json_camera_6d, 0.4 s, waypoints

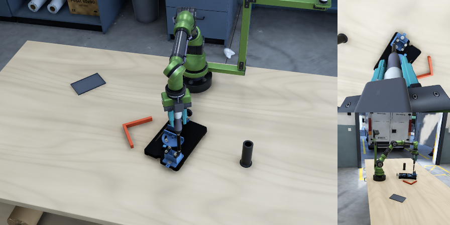R 32 28 1464, 6 74 67, -98 17 -10, 34. Camera 1287, -5 -71 -70
{"arm": {"position": [0.032, 0.028, 1.464], "rotation": [0.188, 0.648, -0.738, -0.980, 0.171, -0.099], "gripper": 0.034}}

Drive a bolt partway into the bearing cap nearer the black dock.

{"arm": {"position": [0.032, 0.031, 1.465], "rotation": [0.187, 0.646, -0.740, -0.981, 0.168, -0.101], "gripper": 0.000}}
